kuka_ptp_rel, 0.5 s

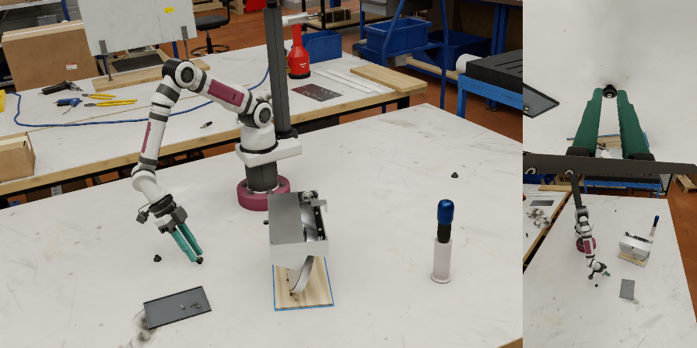R joints 68 46 105 22 54 -156, 230 -289 29, 32 33 -89, -71 70 0, 19. Camera 1382 -471 818, -85 29 -45, 37 92 -10

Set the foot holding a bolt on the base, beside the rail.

PTP_REL {A1 0.17, A2 -2.39, A3 0.13, A4 -2.24, A5 2.18, A6 1.31}
